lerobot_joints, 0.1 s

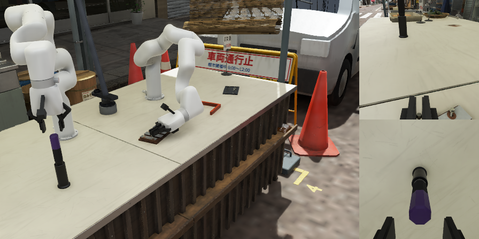R joints 19 -6 -52 116 -5 68 12, 435 -587 257, 0 0 -100, -68 -73 0, 54. L joints 7 50 23 102 81 61 -148, 480 -115 57, -26 -94 -21, -97 26 0, 6. Camera 1492 -1143 757, -58 70 -41, 78 63 -3
{"right_j1.pos": 19.1, "right_j2.pos": -6.2, "right_j3.pos": -51.7, "right_j4.pos": 116.3, "right_j5.pos": -5.0, "right_j6.pos": 67.7, "right_j7.pos": 12.4, "right_grip.pos": 60, "left_j1.pos": 6.8, "left_j2.pos": 50.3, "left_j3.pos": 23.5, "left_j4.pos": 102.4, "left_j5.pos": 80.7, "left_j6.pos": 60.5, "left_j7.pos": -148.2, "left_grip.pos": 7}

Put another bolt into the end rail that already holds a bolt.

{"right_j1.pos": 19.1, "right_j2.pos": -6.2, "right_j3.pos": -51.7, "right_j4.pos": 116.3, "right_j5.pos": -5.0, "right_j6.pos": 67.7, "right_j7.pos": 12.4, "right_grip.pos": 60, "left_j1.pos": 6.7, "left_j2.pos": 50.3, "left_j3.pos": 23.4, "left_j4.pos": 102.5, "left_j5.pos": 80.7, "left_j6.pos": 60.6, "left_j7.pos": -148.4, "left_grip.pos": 0}
